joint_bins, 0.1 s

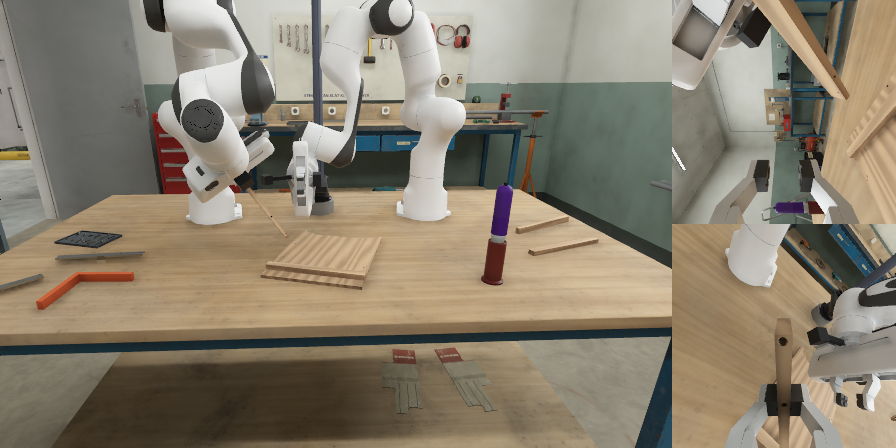R joints 13 20 4 112 14 104 -25, 432 -186 983, -84 0 -54, -33 78 53, 9. L joints 67 19 6 141 -107 86 70, 381 -46 950, 100 0 0, 0 0 -100, 25. Camera 1343 5 1186, -94 4 -33, 4 100 0

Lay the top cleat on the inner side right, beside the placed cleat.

126 134 130 122 129 135 118 0 128 128 128 128 128 128 128 111
